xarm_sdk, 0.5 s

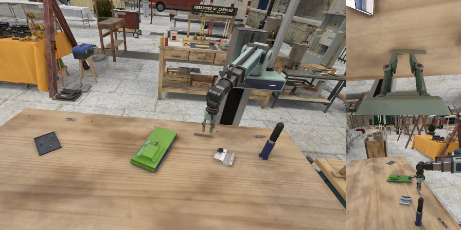R 480 -324 59, 0 0 -100, -7 -100 0, 31. Base. Camera 1265 -551 686, -82 2 -57, -3 100 8
arm.set_servo_cartesian([480.4, -324.2, 59.1, 180.0, 0.2, -4.0])
arm.set_gripper_position(275)
base.move(0.0, 0.0, 0.0)

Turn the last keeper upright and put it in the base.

arm.set_servo_cartesian([476.7, -316.8, 58.2, 180.0, 0.2, -8.0])
base.move(0.0, -0.1, 0.0)
